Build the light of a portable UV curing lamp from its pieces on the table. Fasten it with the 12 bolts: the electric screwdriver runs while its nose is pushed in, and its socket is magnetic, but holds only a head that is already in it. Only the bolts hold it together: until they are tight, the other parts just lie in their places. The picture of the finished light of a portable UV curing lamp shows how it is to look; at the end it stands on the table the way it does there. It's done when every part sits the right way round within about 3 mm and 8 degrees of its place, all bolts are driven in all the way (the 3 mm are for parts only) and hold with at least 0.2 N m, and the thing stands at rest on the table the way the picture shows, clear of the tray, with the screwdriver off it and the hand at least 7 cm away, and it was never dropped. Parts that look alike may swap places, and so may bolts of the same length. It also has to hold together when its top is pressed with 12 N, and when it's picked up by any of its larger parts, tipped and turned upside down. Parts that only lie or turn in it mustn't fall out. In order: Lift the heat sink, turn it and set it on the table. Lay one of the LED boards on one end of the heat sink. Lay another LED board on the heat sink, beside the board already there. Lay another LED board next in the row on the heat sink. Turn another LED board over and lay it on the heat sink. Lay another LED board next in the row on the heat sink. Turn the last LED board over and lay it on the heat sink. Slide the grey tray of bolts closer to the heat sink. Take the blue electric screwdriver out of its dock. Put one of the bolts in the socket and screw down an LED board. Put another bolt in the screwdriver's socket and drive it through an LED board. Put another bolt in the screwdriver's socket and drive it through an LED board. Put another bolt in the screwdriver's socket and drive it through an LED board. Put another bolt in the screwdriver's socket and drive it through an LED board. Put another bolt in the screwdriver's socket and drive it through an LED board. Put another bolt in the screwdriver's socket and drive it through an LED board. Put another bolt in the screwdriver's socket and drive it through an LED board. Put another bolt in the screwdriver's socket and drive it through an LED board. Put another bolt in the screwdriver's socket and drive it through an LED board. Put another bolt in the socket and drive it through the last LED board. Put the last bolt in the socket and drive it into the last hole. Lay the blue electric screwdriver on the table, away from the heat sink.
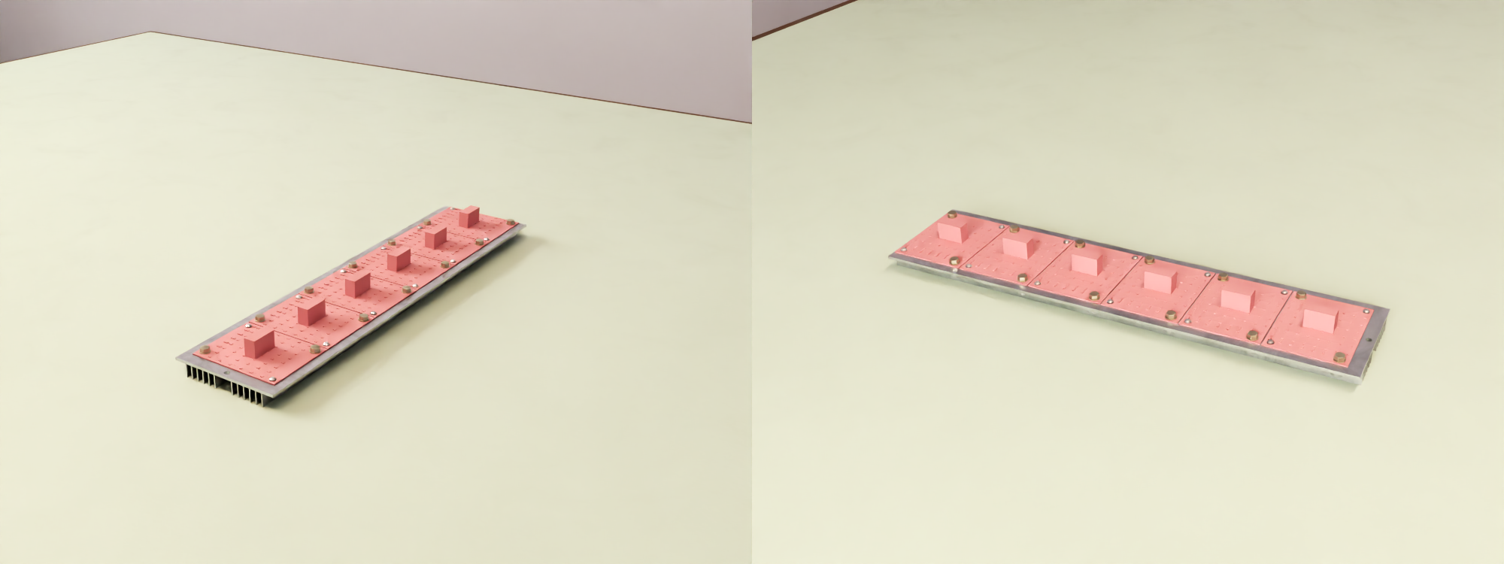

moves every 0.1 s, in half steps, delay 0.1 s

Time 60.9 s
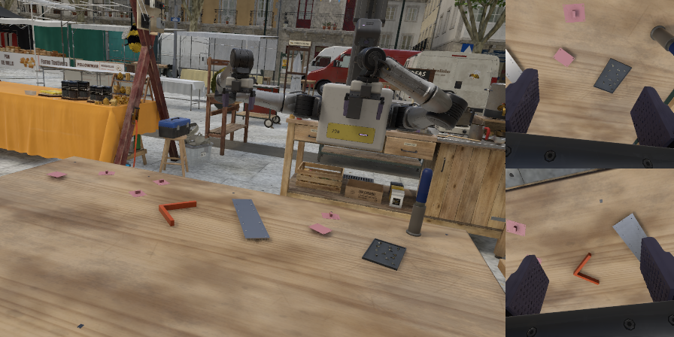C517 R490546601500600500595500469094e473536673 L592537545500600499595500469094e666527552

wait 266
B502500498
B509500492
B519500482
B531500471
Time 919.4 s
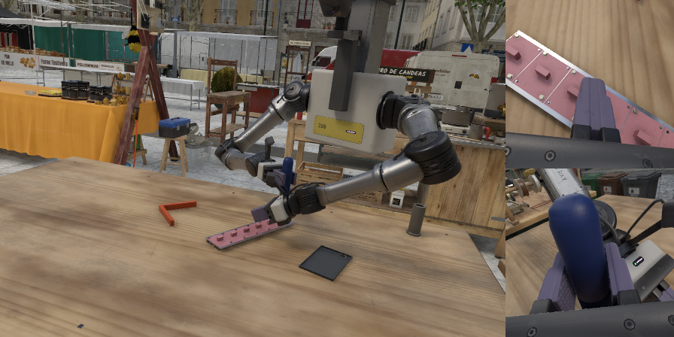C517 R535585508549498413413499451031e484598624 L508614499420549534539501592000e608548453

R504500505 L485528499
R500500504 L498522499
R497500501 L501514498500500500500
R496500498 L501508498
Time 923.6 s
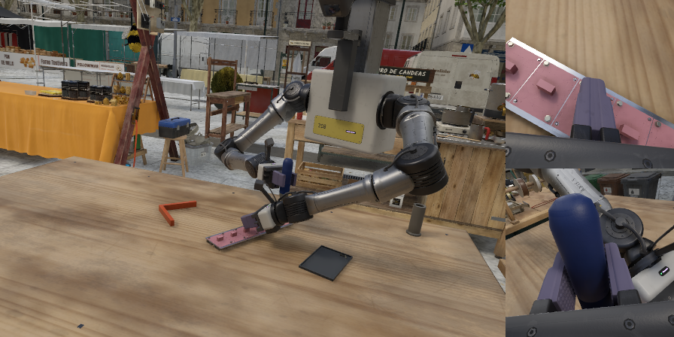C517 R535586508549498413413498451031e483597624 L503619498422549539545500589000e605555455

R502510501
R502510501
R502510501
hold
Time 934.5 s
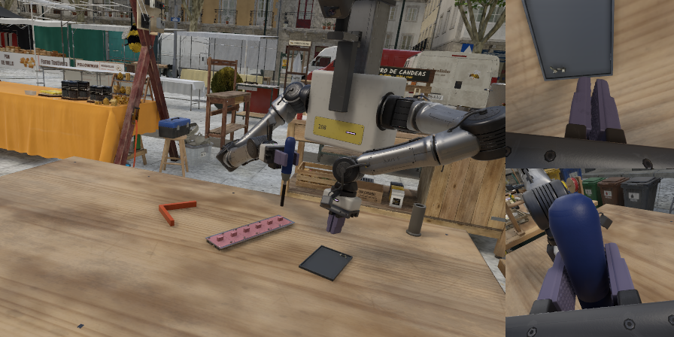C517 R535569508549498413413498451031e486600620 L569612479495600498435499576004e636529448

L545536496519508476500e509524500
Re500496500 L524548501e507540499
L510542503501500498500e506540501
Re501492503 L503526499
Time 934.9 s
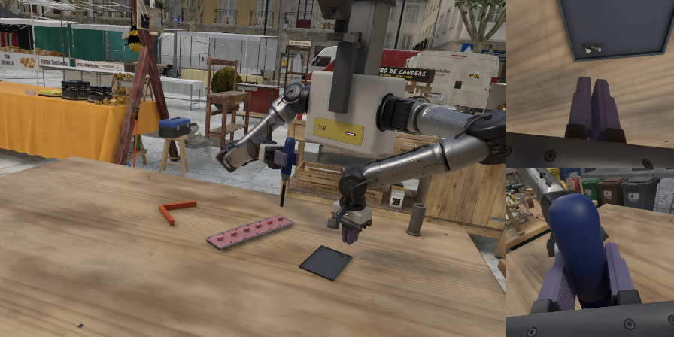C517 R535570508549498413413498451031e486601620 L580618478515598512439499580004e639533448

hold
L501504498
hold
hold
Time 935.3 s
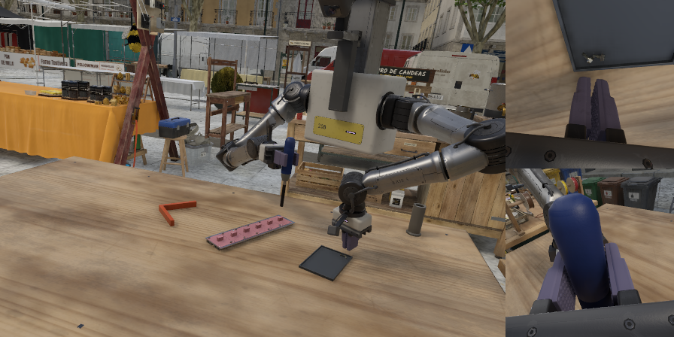C517 R535570508549498413413498451031e486600620 L580621478515598512439499579004e640536449

hold
hold
hold
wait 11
L500504500
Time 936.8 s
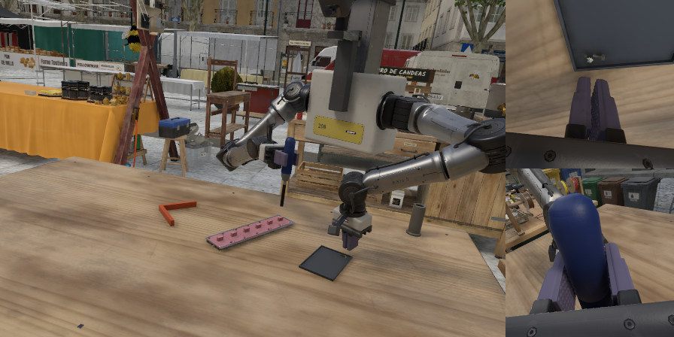C517 R535570508549498413413498451031e486600620 L580621478515598512439499579004e640536449

L502506501
L504512502
L504516502
L501518498
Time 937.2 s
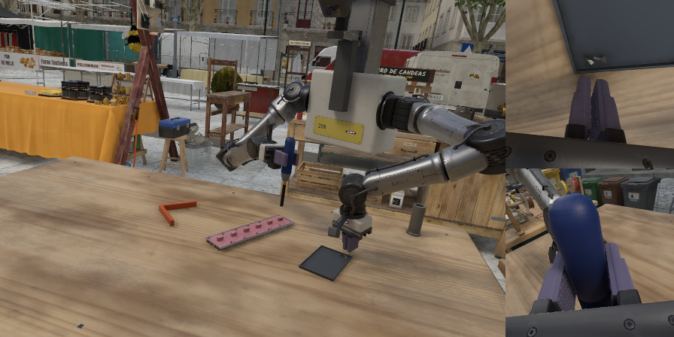C517 R535570508549498413413498451031e486600620 L581623478515598512439500579004e640537449

L496514495
L490508493
L485502490
L484500487
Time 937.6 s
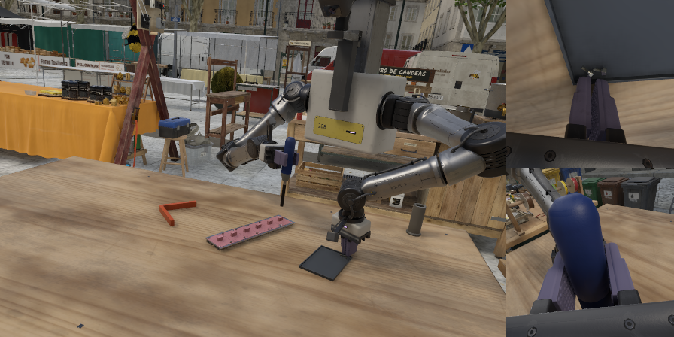C517 R535570508549498413413498451031e486600620 L579626477515598512439499579004e638538449

L485500490
L485500490
L485500490
L488498489
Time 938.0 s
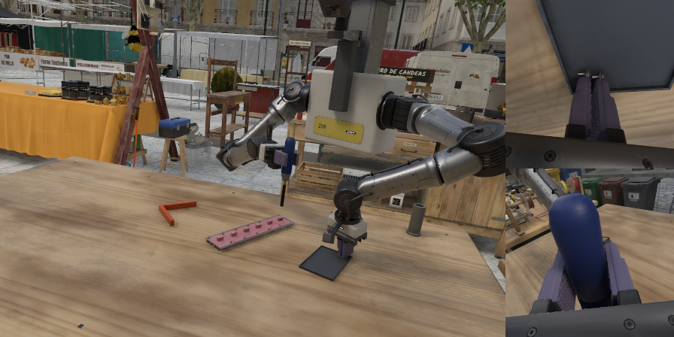C517 R535570508549498413413498451031e486600620 L576626475515598512439500579004e636538449

L489496490500500500506
L493490492503502495500
L497484492509502487500
L497484492513500484500
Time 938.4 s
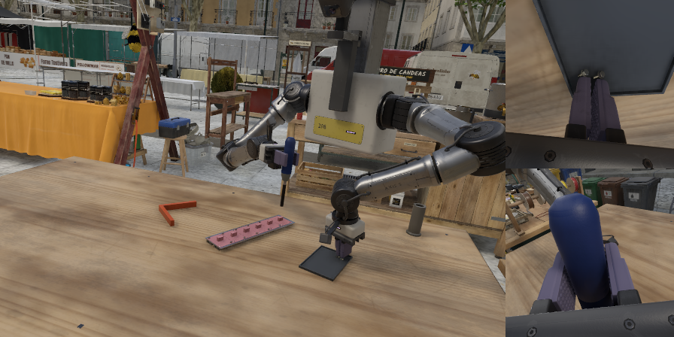C517 R535570508549498413413498451031e486600620 L575624473518597514440500580004e634538448

L497488492511500488500e480492499
Re498498499 L500494496506500492500
Le496498500
Re500486504
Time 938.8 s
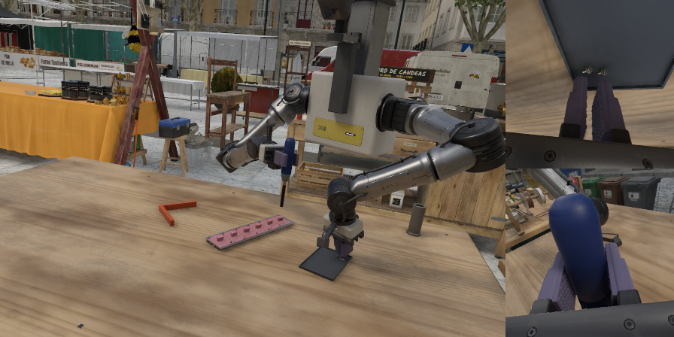C517 R535569508549498413413498451031e486601620 L575622472525595520440499580010e631536448

hold
hold
hold
hold
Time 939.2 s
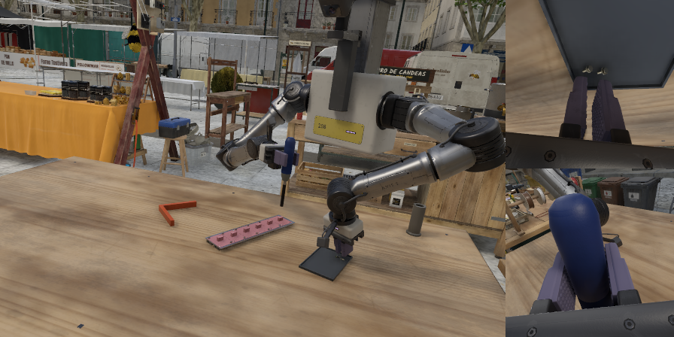C517 R535570508549498413413498451031e486599620 L574622472525595520440499580010e631536448

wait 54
L500500500500500500497
L504498497497508505500
L509498496494520512500
L513498496490526515500
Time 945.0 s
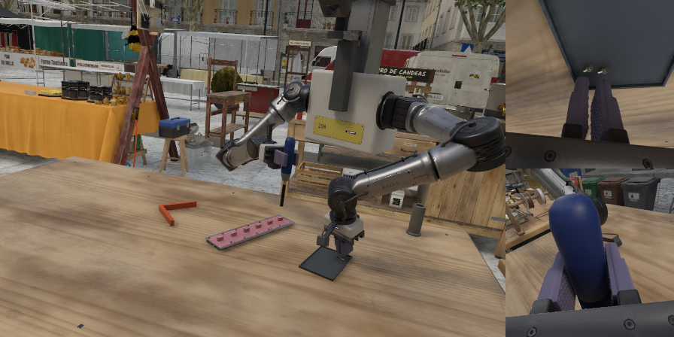C517 R534570508549498413413498451031e486600620 L575622472524596518443499582004e631536448

L513498496490528515500
L508498497492520511500
hold
hold
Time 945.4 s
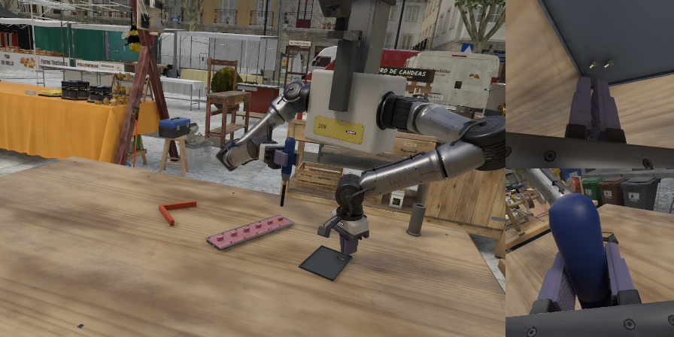C517 R535570508549498413413498451031e486599620 L577622471517598508457500590004e637535448

hold
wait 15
L500504500
L500508500
L502516501
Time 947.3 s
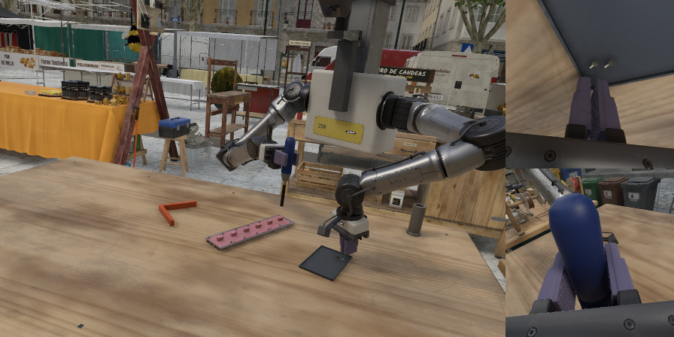C517 R535570508549498413413498451031e486599620 L577622471517598508457500590004e637535448

L502520501
L499516497
L490508493
L484502492
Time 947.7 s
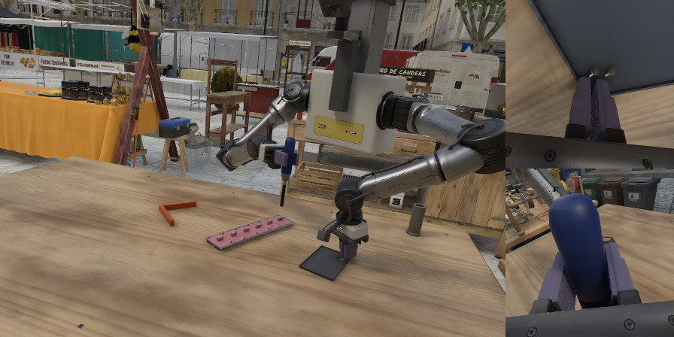C517 R535570508549498413413498451031e486600620 L577625471517598508457500590004e636537448

L481500493
L483500493
L484500492
L482500491
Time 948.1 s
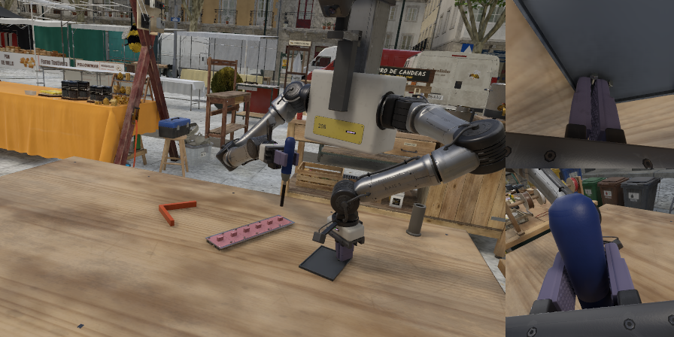C517 R535570508549498413413498451031e486600620 L574626469517598508457500590004e633537448

L482498491
L481498493
L484498492501502498506
L492492494503502495500
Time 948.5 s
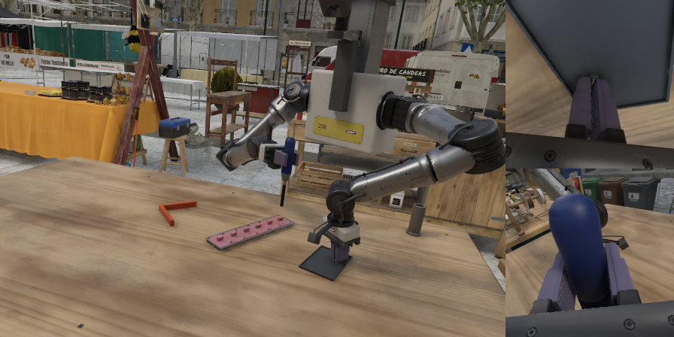C517 R535570508549498413413498451031e486600620 L570625468517598508457500590004e630537448

L499484497506500489500
L500482500508500484500
L497486501509500482500
L497492501506500488500
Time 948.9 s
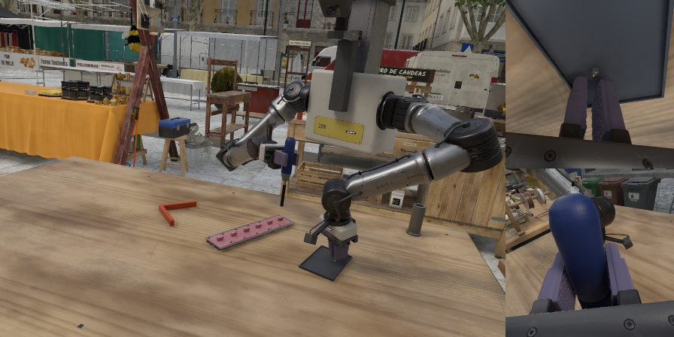C517 R535570508549498413413498451031e486600620 L569623467524596512458499591010e627537449

L500496500
hold
hold
hold
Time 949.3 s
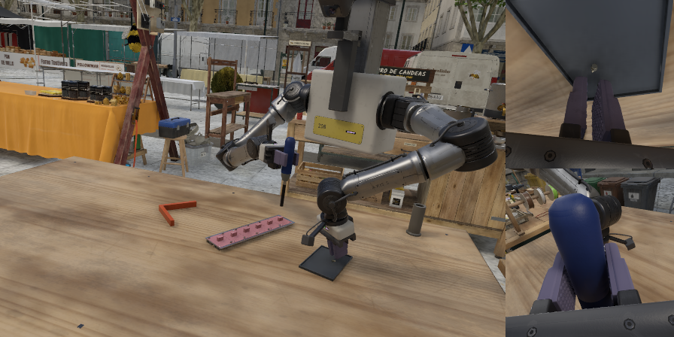C517 R535570508549498413413498451031e486599620 L569622467529595515458499591010e625536449

hold
hold
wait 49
L500498500
L501490498500508500500
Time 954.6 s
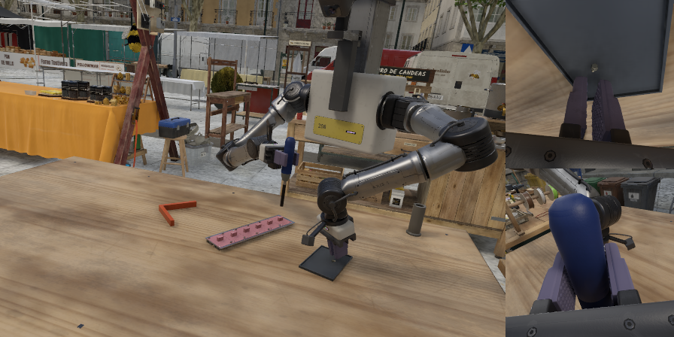C517 R535570508549498413413498451031e486599620 L569622467529595514458499591010e625536449

L502478496497518501500
L501460498497530501500
L503454506500540500500e500466500
Re500500500 L512480520500544500500
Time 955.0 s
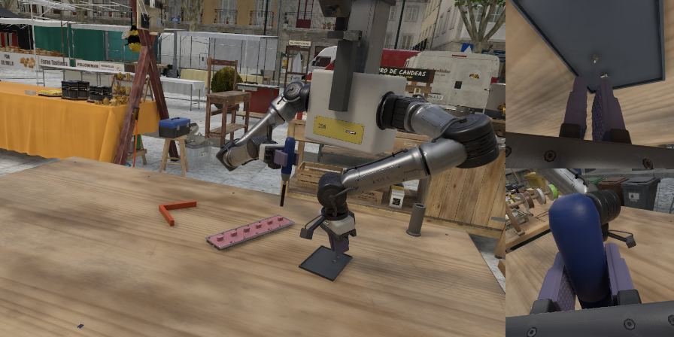C517 R535570508549498413413498451031e486599620 L570617467530595510469500595010e626534449

L520514531501540498500
L521538525501524498500
L516536508e495512502
Re500500500 L510532498
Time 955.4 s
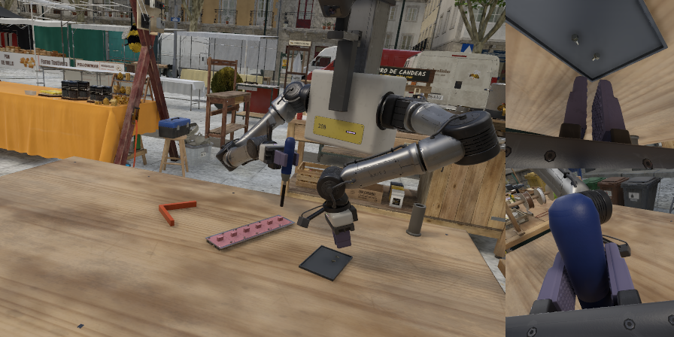C517 R535570508549498413413498451031e486600620 L573618471532595502495500600010e625533449

L505520498e497506501
Re500512496 L504512502500500500500
hold
hold
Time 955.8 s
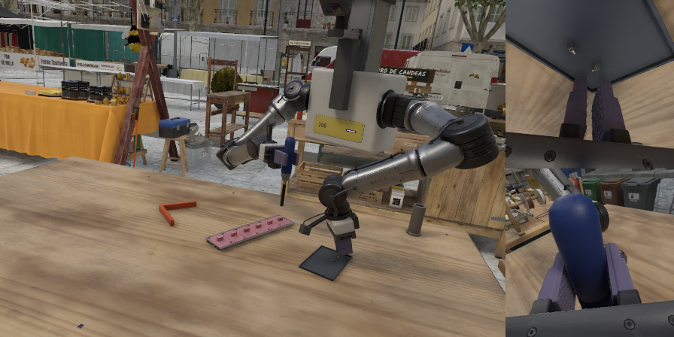C517 R535569508549498413413498451031e486598620 L574622471532595502495500600010e625535449

hold
hold
hold
hold
hold
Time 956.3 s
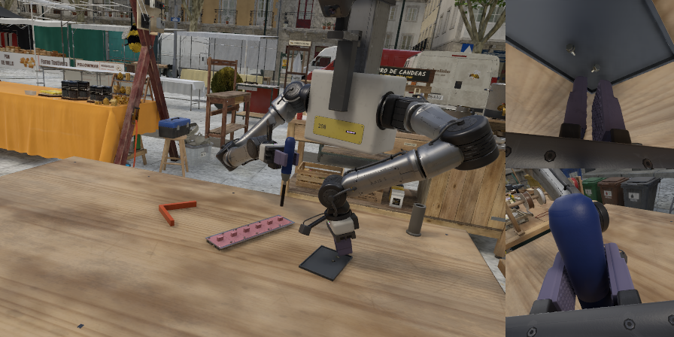C517 R535570508549498413413498451031e486600620 L574622471532595502495500600010e625535449

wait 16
L500502500
L500508500
L502512501
L504514502
L504512500
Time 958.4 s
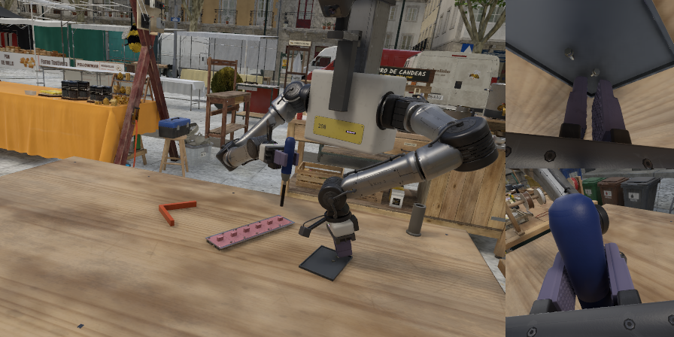C517 R535570508549498413413498451031e486600620 L574624471532595502495500600010e625536449

L504510500
L503506499
L502504501
L500502500500500500497
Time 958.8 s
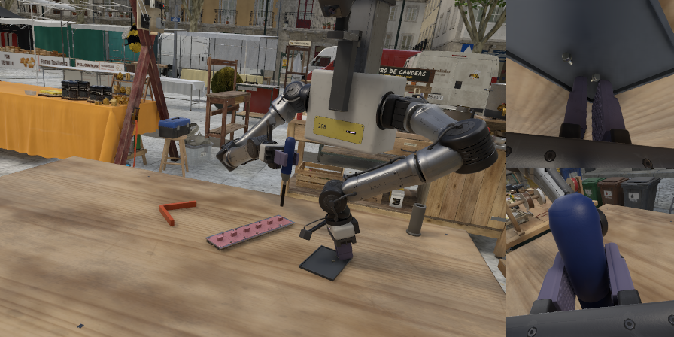C517 R535570508549498413413498451031e486600620 L575626472532595502495500600010e625538449

hold
hold
hold
hold
L500502500500500500497
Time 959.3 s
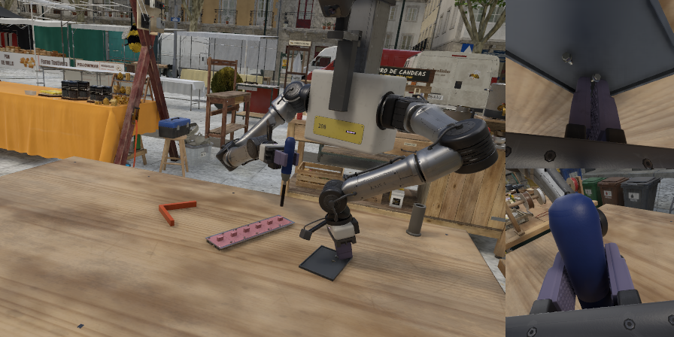C517 R535570508549498413413498451031e486600620 L575626471532595502495500600004e625538449

hold
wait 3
L500502500500500500509
hold
hold
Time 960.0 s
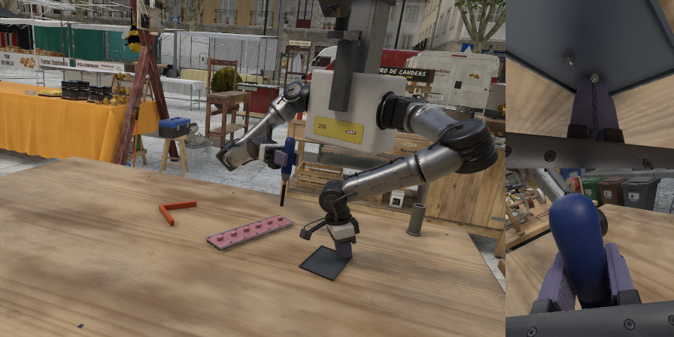C517 R535570508549498413413498451031e486600620 L575626471532595502495500600002e625538449

hold
hold
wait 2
L500502500498500499509
hold
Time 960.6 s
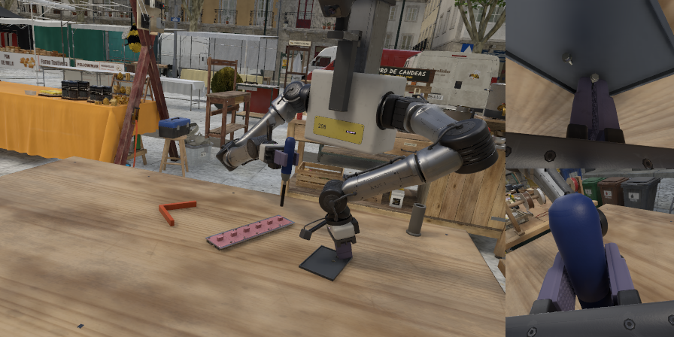C517 R535570508549498413413498451031e486600620 L575626472532595502495500600002e625538449

hold
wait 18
R489494499 L500492500500500504500
R477486497 L498478499496498512500e519480499
R455470495501500498500e463462501 L494454499492496523500
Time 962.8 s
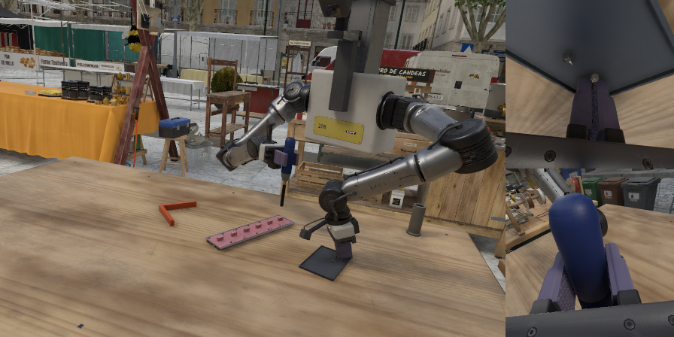C517 R534569508549498413413498451031e485599620 L575625472531595501495500600003e626537449

R437460494 L487434500490494533500e560464497
R427454493e446446504 L476432512487492543500
R427444493500502500500 L453432530486490553500
R437456494 L431454550486490558500
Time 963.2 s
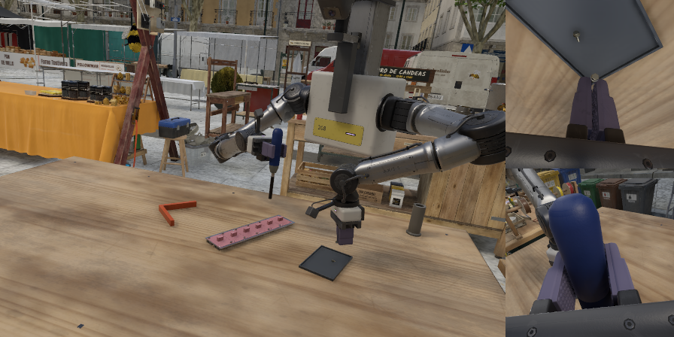C517 R523562507549498413413499451031e476590621 L573614472510599495490506599003e636531448

R457474496501500498500 L421480565487492554500
R479482498 L413490572490492554500
L407490571492492554500
R498498499 L407490571492492554500
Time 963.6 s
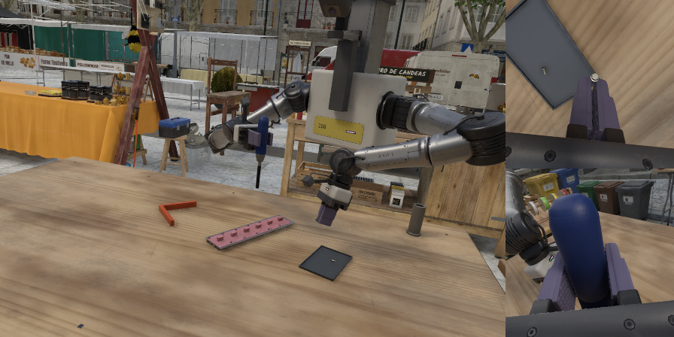C517 R513555506549498413413500451031e472582621 L557607484471595484480510597003e632534448

L409490570492494554500
L408490572493494557500
L408490569494494555500
L410494559496496547500
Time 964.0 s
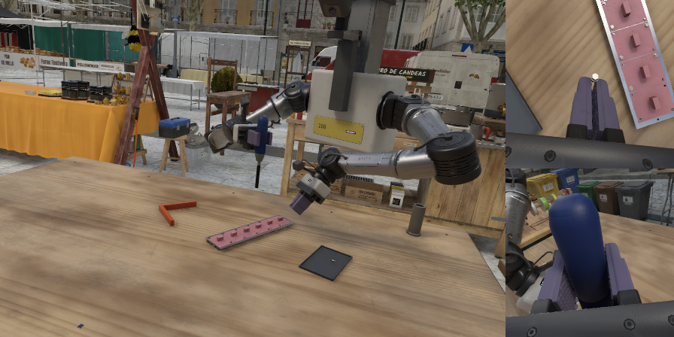C517 R513555506549498413413500451031e472582621 L538605499439576477472506596003e618548451

L414498548497496537500
L424500533498498521500
L435504520
L452506511499500502500
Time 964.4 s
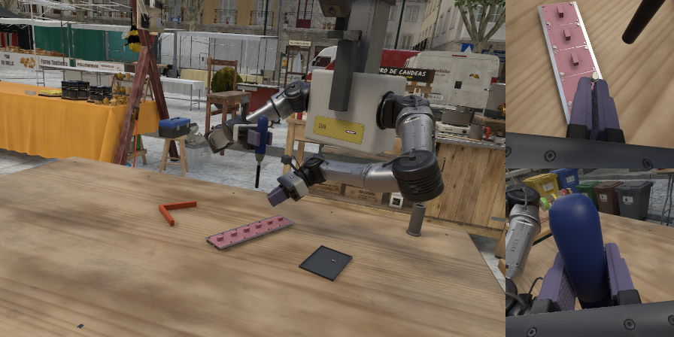C517 R513555506549498413413500451031e472582621 L520604509422557474468500595003e604560457

L466504505
L483502502
hold
hold
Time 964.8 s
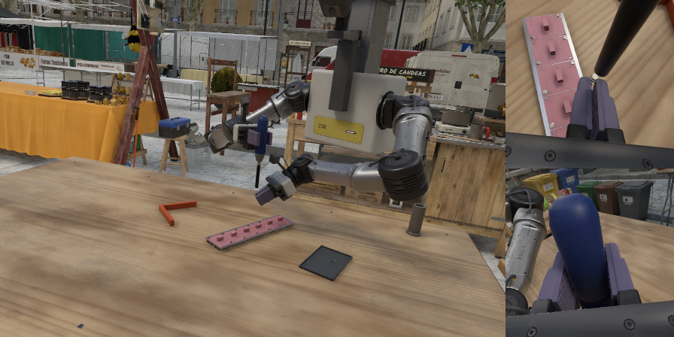C517 R513555506549498413413500451031e472582621 L513605510421556474468500595003e597561460

hold
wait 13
R497502501
R495510504
R492516507
